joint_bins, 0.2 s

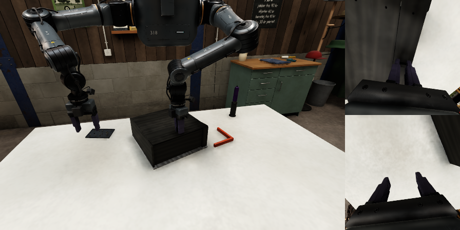R joints 79 64 -104 104 -68 -10 128, 411 -371 209, -1 1 -100, -1 100 1, 68. L joints 74 10 -113 97 -69 -23 112, 367 28 144, 8 4 -100, 90 42 9, 17. Torso joints 566. Base. Camera 1046 -52 581, -88 6 -46, 8 100 -2

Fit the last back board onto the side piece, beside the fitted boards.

128 128 128 128 128 128 128 185 128 127 128 127 128 128 129 1 128 128 128 128
